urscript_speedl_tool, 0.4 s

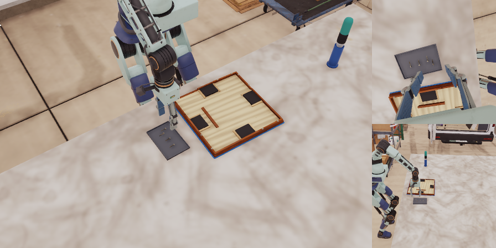R -80 1035 869, 0 100 0, -56 0 83, 70. Base. Camera 1099, -1 78 63, 100 1 0

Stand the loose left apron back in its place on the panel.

speedl(in_tool([-0.007, -0.002, -0.040, 0.00, 0.00, 0.14]), a=5)
rq_move(119)
set_base([0.000, 0.000, 0.000])
